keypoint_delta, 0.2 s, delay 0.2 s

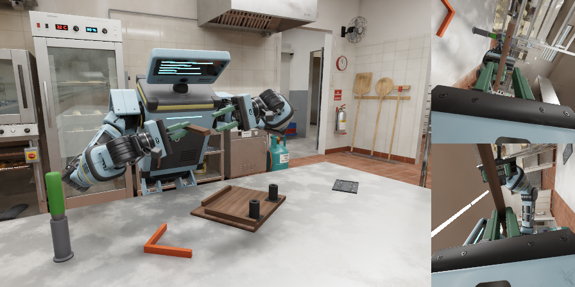R -92 109 848, 86 -26 44, 23 97 12, 12. L 7 90 829, -86 26 -44, -23 -97 -12, 37. Base. Camera 421, 0 19 98, 100 1 0

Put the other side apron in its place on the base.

R500500500503511501497488498 L472508488 B500500500
